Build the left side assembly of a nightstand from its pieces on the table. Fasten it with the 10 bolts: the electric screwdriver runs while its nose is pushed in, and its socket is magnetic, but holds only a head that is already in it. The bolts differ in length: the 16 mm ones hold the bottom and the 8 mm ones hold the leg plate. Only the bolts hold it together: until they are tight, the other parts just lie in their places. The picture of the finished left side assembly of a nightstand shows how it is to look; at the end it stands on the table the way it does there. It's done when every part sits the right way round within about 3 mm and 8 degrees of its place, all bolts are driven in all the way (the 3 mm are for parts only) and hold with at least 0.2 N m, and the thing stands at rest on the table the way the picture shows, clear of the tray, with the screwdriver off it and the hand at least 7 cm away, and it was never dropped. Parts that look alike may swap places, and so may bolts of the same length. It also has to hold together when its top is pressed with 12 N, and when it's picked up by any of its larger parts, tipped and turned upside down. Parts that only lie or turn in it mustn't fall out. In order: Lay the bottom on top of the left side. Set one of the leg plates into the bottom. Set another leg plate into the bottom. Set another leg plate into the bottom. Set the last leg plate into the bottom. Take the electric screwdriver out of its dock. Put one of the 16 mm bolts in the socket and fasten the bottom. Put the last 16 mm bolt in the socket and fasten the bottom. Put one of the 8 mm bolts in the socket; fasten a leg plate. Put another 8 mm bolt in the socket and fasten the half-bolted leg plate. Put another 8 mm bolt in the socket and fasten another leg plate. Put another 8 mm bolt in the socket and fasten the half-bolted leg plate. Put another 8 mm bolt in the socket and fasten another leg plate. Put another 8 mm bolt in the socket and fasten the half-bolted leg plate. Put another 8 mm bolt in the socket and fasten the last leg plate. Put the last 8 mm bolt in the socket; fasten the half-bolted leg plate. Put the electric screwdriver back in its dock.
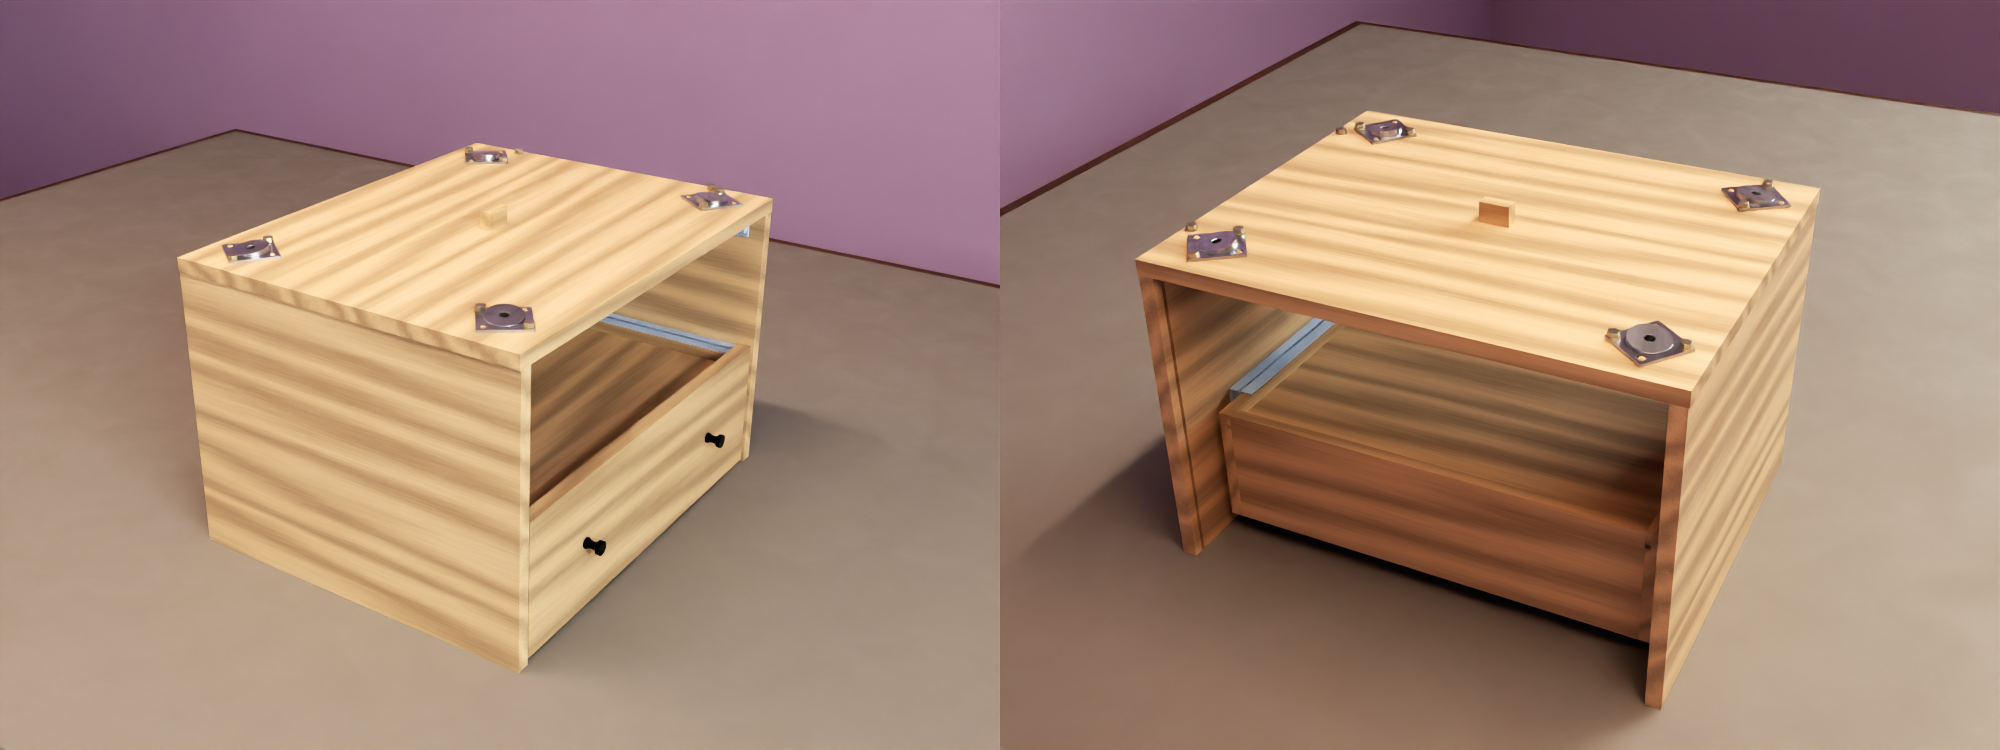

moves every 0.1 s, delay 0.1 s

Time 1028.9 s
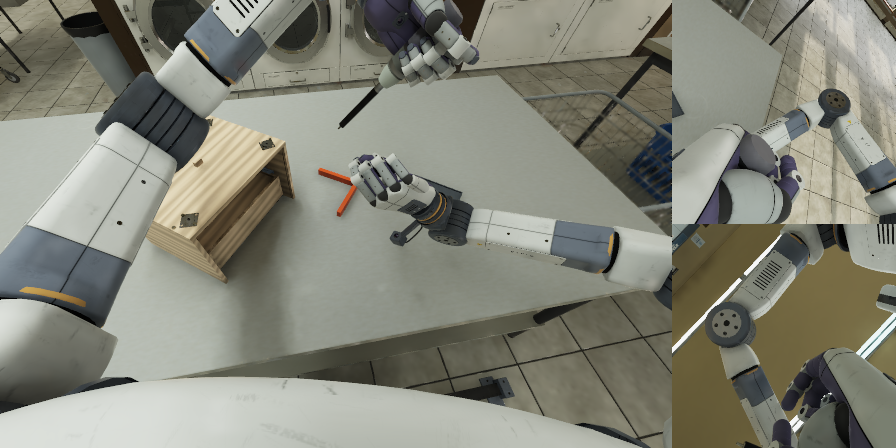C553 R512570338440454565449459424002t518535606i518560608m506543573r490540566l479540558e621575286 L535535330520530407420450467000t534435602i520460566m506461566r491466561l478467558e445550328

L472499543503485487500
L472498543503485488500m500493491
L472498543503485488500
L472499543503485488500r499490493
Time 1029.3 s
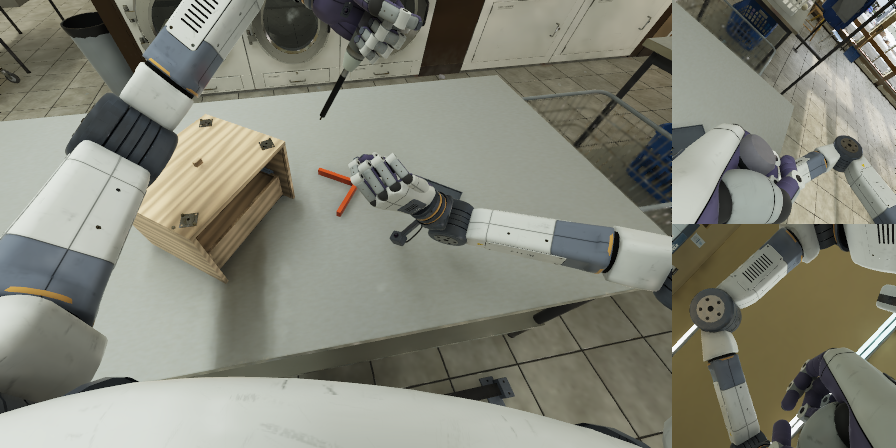C553 R512570339440454565449459424002t518534606i518560608m507543574r490540566l478539559e621575286 L523535352548527416422469445000t534435602i520460566m506461566r491466561l478467558e433556326

L472500542503485488500i502494491m499493491
L470499542503485487500
L471499542503485487500e485511494
L471500542503485487500
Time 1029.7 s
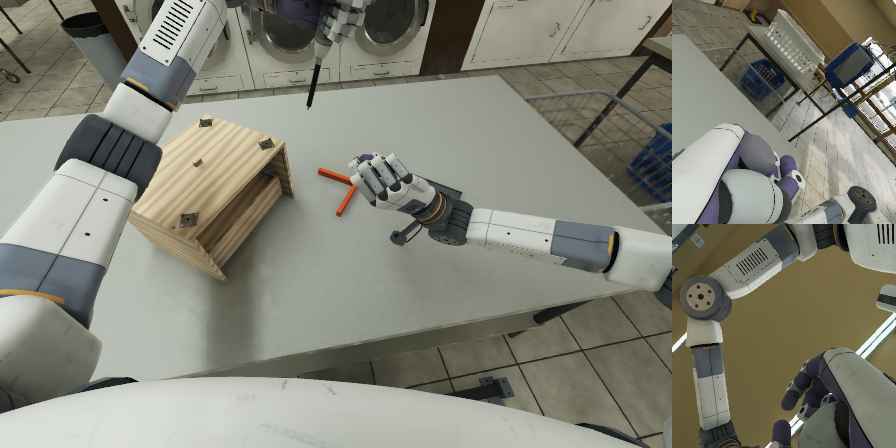C553 R512570339440454565449459424002t518534606i518560608m507543574r490540566l478539559e621575286 L513534368566520428430484431000t534435602i521460566m505461566r491466562l478467558e425562324

L472499541503485488500i501493491r498491492
L474499540503485488500
L476499538503486489500i500493491
L481499530502489491500
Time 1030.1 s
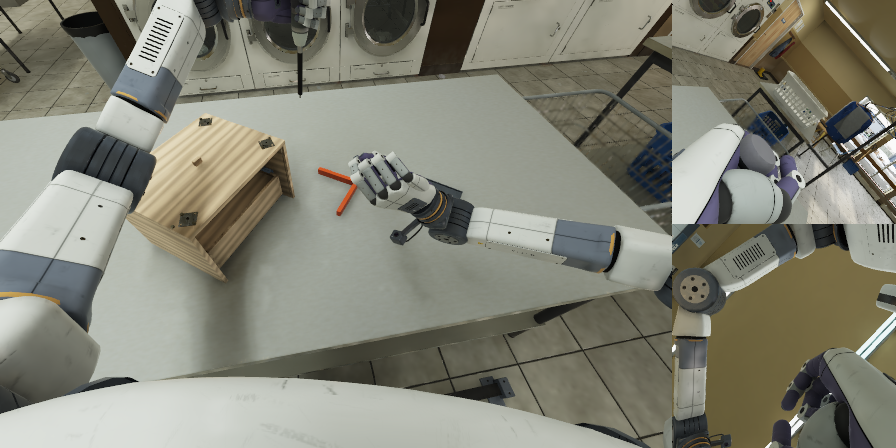C553 R512570339440454565449459424002t518534606i518560608m507543574r490540566l478539559e621574286 L501533386583509445445499417000t534435602i521460566m505461566r490466561l478467558e422565322

L487500519501493494500
L494500509501496497500
Lm500493491
Lr499490493
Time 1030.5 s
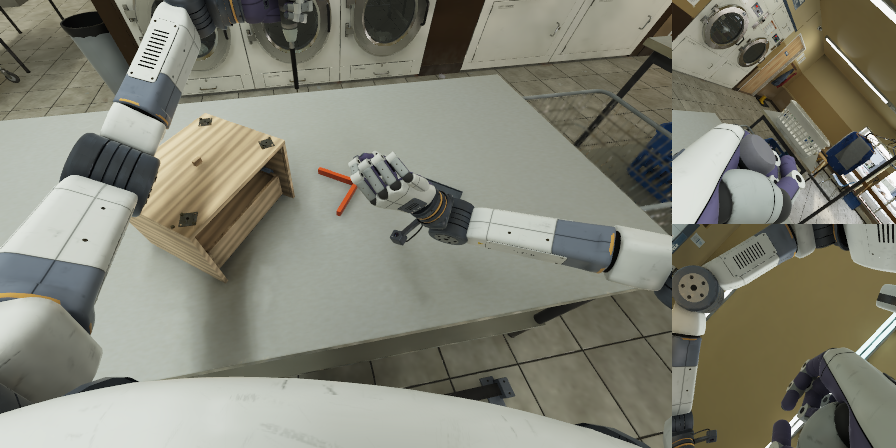C553 R512570339440454565449459424002t518534606i518560608m507543574r490540566l478539559e621574286 L495533396589501455455506411000t534435602i520460566m505461566r490466561l478467558e423567322

L501499499
Lm501493491
L500499500r500491492
hold
B500498506
B501495516
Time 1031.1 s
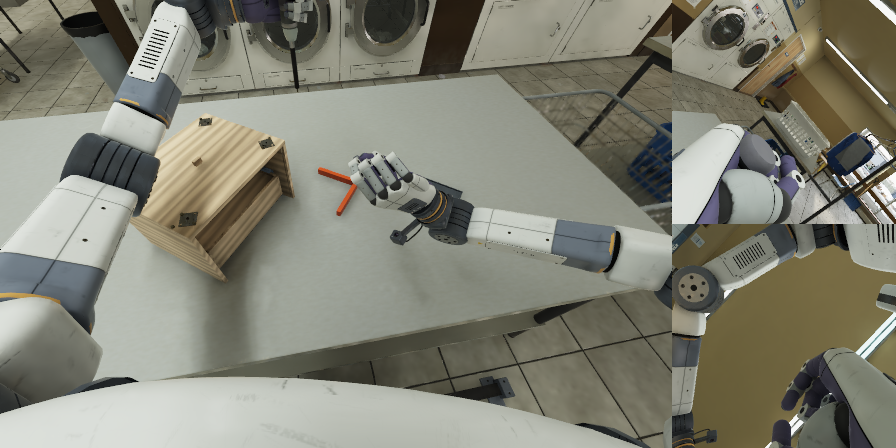C553 R512570339440454565449459424002t518534606i518560608m507543574r490540566l478539559e621574286 L495533396589501455455506411000t534435602i520460566m506461566r491466561l478467558e423567322

B503491529
B504487540
Lt500498499m500493491 B503484550
B503481559
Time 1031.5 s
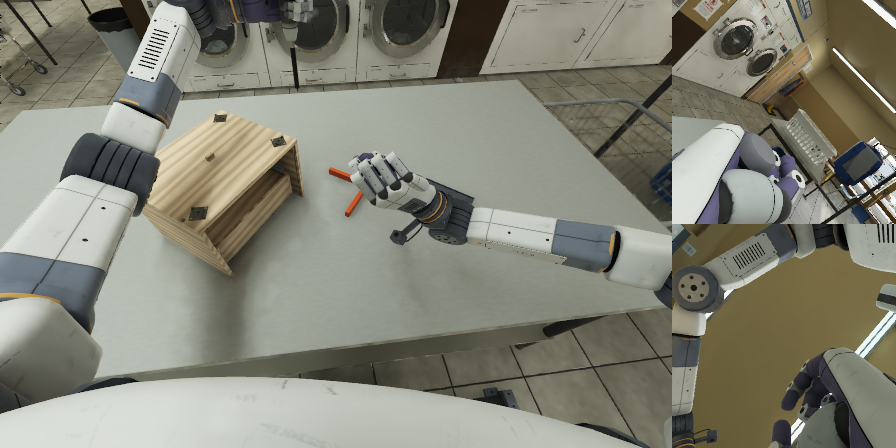C553 R512570339440454565449459424002t518534606i518560608m507543574r490540566l478539559e621574286 L495533396589501455455506411000t534435602i520460566m506461566r491466561l478467558e423567322

Ll501491489 B504478567
Lm499493491 B503475573
Lr499490493 B501474577
B500472581
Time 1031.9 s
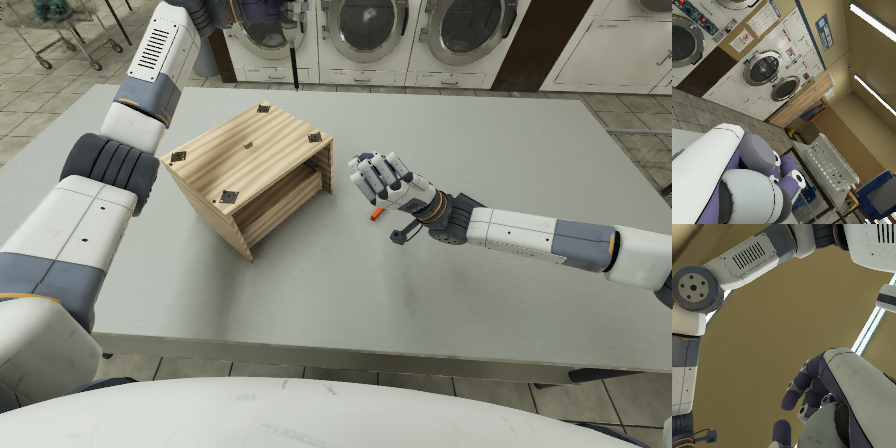C553 R512570339440454565449459424002t518534606i518560608m507543574r490540566l478539559e621574286 L495533396589501455455506411000t535435602i520460566m506461566r491466561l478467558e423567322

R500499498 Ll500491490 B498472581
B496473579
B495475576
Lr498491493 B495477571
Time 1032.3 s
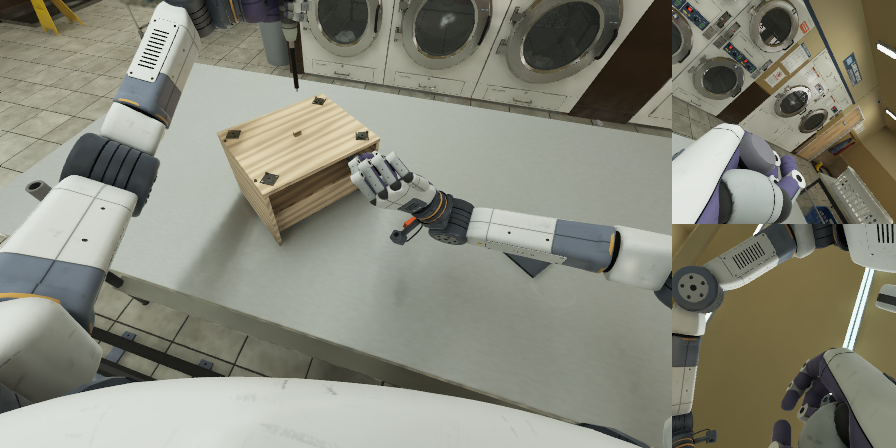C553 R512570338440454565449459424002t518534606i518560608m507543574r490540566l478539559e620574289 L495533396589501455455506411000t535435602i520460566m505461566r491466562l478467558e421567319

B494479565
L500500500500501500500m500493491 B493483557
B494486547
B496489536
